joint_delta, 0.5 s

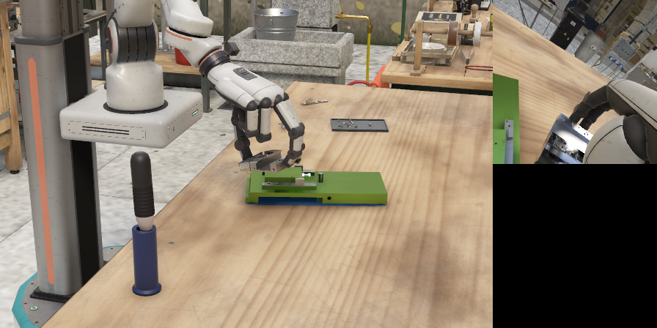R joints 53 21 104 -107 -32 101, 553 -459 885, 18 -7 -98, 93 -31 20, 85, tips 22 13 176, 34 119 178, 8 119 178, -14 61 79, -31 59 72. Torso joints 412. Base. Camera 951 -1918 1415, -27 90 -34, 96 29 0

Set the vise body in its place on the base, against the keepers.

R506565386436290535485t501526497i499486499m499488499r500500500l501500500 B500500500
